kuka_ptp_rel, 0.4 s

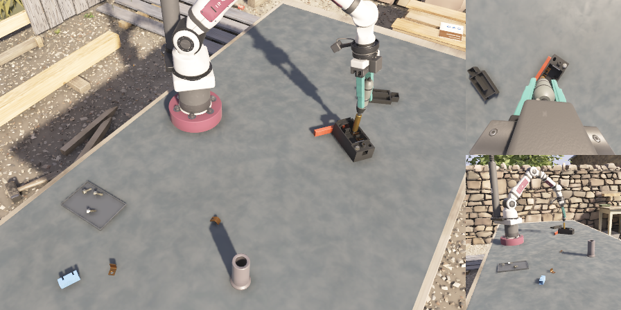R joints 20 36 87 -24 53 27, 465 -199 154, 16 -20 -97, -81 -59 -1, 30. Camera -66 -1007 880, 13 67 -73, 98 -18 0

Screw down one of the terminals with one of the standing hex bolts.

PTP_REL {A1 0.02, A2 0.05, A3 0.47, A4 0.09, A5 -0.61, A6 0.29}
GRIP(0.0)
